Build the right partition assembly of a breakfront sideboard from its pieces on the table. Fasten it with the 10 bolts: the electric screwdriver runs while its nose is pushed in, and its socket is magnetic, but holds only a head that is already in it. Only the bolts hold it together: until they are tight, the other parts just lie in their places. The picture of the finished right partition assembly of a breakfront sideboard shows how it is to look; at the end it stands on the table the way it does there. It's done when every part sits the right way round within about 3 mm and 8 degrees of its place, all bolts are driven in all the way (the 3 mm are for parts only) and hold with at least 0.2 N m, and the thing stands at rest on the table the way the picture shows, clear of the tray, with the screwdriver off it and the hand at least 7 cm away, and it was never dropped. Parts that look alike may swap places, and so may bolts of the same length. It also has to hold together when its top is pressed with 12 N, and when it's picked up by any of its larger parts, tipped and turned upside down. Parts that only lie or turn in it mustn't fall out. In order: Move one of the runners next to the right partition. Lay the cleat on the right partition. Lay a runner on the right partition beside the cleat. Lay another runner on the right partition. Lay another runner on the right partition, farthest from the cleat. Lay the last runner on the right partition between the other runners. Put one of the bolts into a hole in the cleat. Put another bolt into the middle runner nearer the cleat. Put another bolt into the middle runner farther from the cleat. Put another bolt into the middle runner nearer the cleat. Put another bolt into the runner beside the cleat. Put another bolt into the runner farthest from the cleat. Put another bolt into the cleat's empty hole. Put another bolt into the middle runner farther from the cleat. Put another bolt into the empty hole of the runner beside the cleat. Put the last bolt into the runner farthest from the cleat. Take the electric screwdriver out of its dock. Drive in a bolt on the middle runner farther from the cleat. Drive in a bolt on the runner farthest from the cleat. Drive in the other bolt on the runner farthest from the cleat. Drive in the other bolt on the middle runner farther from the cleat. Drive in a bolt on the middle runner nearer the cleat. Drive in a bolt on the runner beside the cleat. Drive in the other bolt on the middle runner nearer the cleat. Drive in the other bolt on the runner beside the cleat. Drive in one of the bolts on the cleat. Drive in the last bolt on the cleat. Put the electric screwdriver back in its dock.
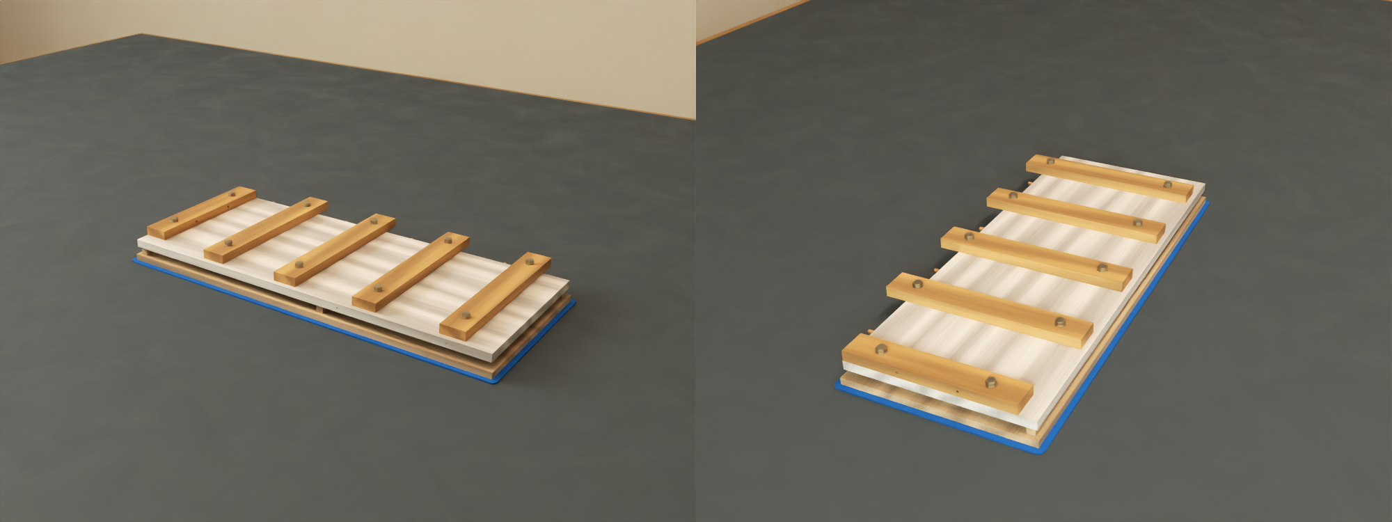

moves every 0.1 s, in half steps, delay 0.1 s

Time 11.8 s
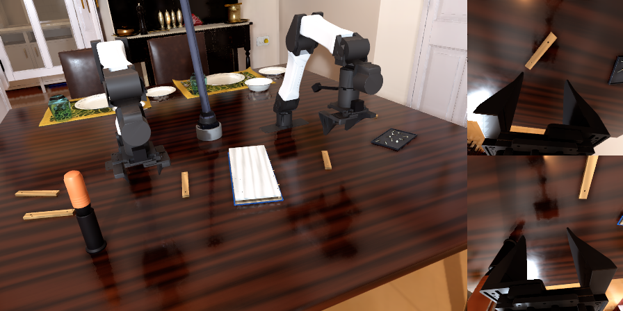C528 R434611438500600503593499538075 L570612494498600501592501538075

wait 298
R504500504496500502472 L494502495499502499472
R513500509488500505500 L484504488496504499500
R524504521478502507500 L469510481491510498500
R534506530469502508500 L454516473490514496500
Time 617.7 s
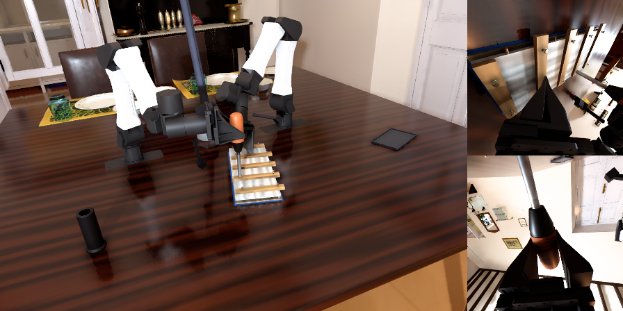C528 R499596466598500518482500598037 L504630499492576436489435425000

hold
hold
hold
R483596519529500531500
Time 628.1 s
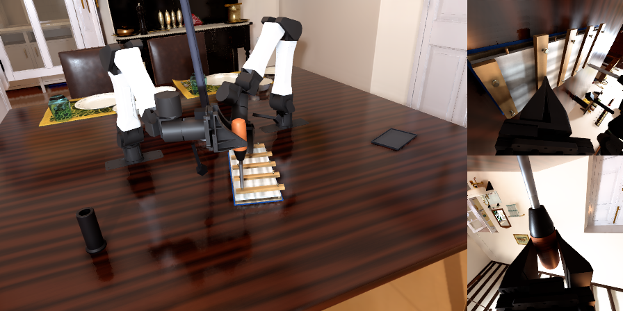C528 R501594448600501506494500600037 L504630499492576435489435425000

hold
hold
hold
hold
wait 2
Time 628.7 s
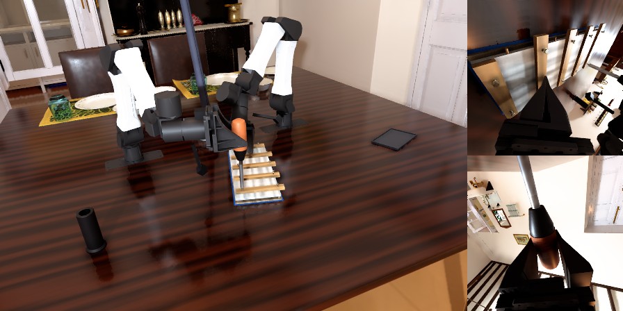C528 R501594448600501506494500600037 L504630499492576435489435425000

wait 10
R500506497
R502494491497502497500
R505482488491504495500
R505480488490504494500
hold
hold
R504484490
R501498493499502499500
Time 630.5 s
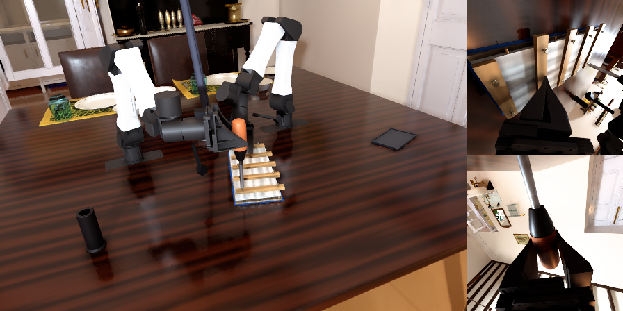C528 R501593448600500505495500600037 L504630499492576435489435425000

R499510499503502503500
R500512500
R498512496503502503500
hold
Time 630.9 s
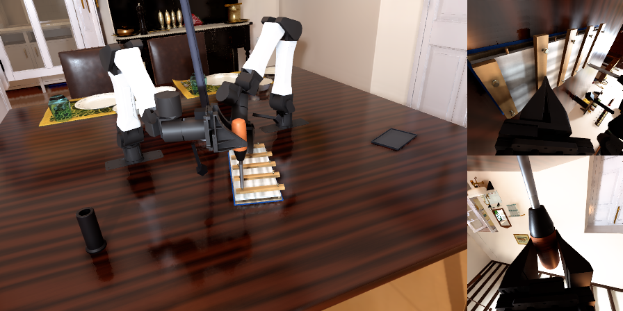C528 R501594448600501505495500600037 L504630499492576435489435425000

hold
hold
R499512499
hold
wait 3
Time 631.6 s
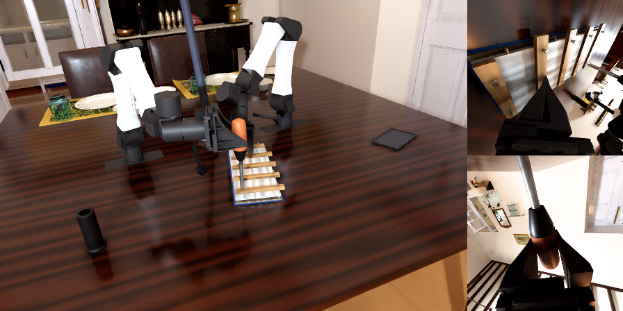C528 R501594448600501505495500600037 L504630499492576435489435425000

hold
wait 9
R500502500500500500500
R501488501496496496500
R503484500493496493500
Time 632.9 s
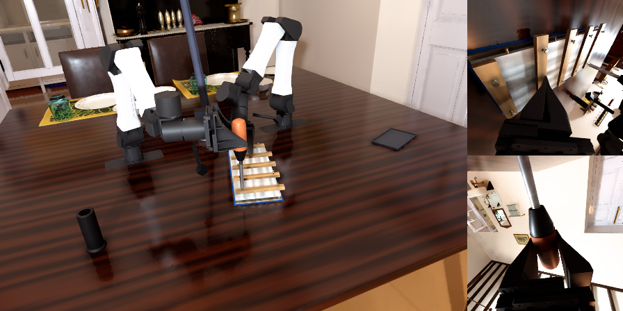C528 R501593448600500506494500600037 L504630499492576435489435425000

R503484503
R501482499494498495500
hold
R503490503496498496500
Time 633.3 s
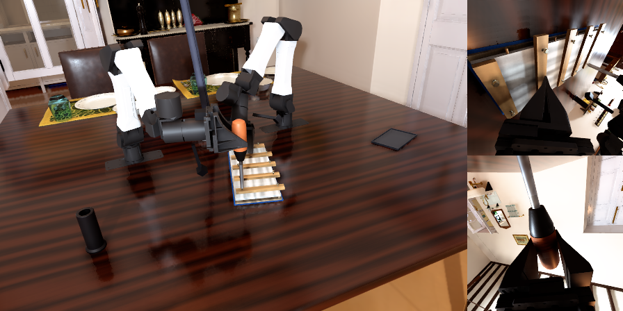C528 R501594449600501507493500600037 L504630499492576435489435425000

R499502501501498501500
R497508500503500503500
hold
hold
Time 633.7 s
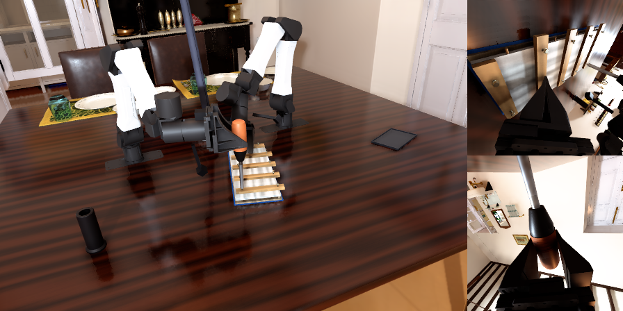C528 R501594449600501507493500600037 L504630499492576435489435425000

hold
hold
hold
hold
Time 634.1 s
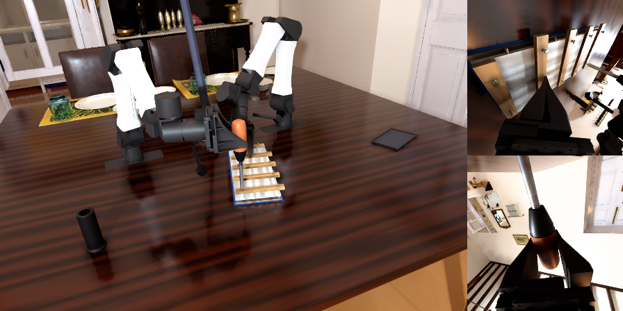C528 R501594449600501507493500600037 L504630499492576435489435425000

hold
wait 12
R497520503506500505500
R495538506512500511500
R492556509518500516500
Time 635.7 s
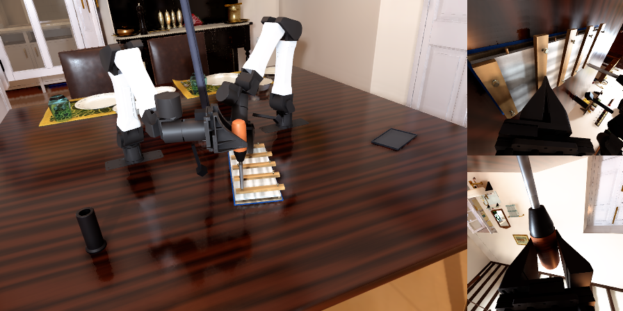C528 R501594449600501507493500600037 L504630499492576435489435425000

R488572513524500518500
R486588519528498522500
R482606524534498525500
R480612525537500527500
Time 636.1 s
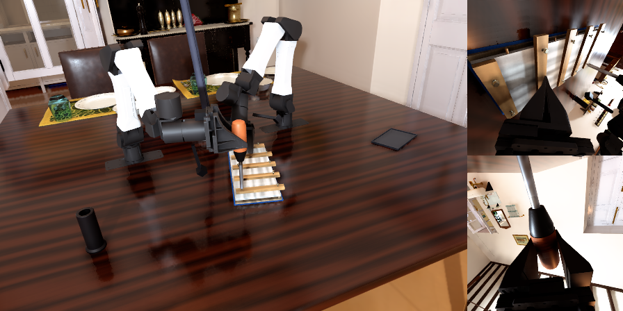C528 R501595449600502507493499600037 L504630499492576435489435425000

hold
hold
R480608522
hold
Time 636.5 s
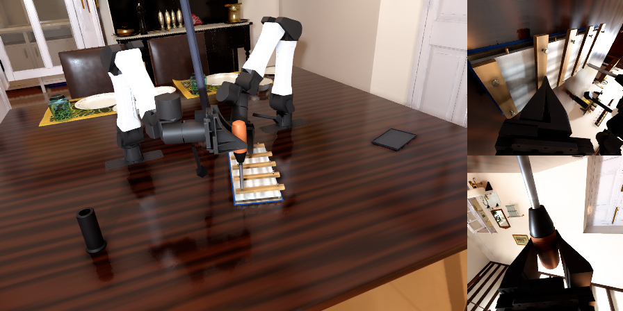C528 R501596449600501507493499600037 L504630499492576435489435425000

hold
R480610525
hold
hold
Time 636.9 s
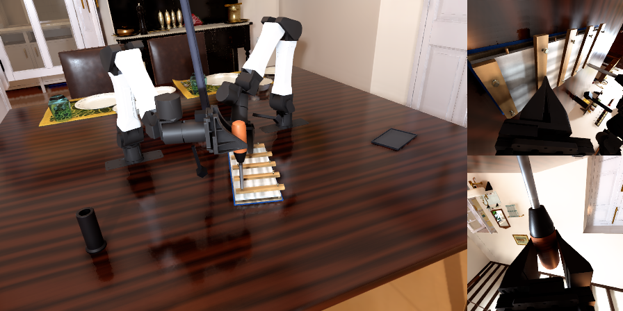C528 R501596449600501507493500600037 L504630499492576435489435425000

hold
hold
hold
R480610522
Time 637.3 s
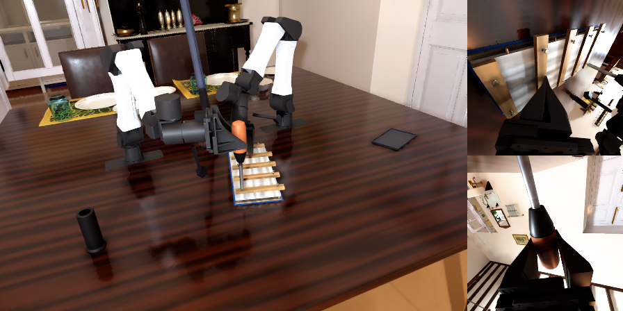C528 R501596449600501507493500600037 L504630499492576435489435425000

hold
hold
R482610524
hold
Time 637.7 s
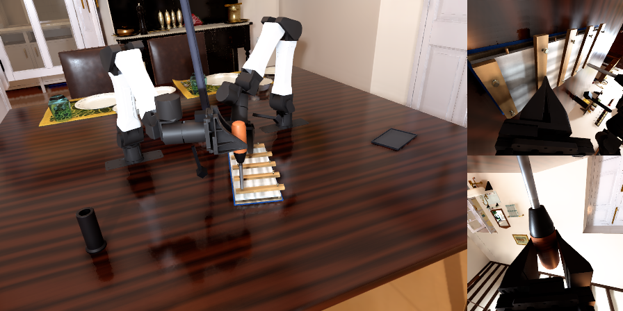C528 R501596449600501507493500600037 L504630499492576435489435425000

hold
hold
hold
R479610524
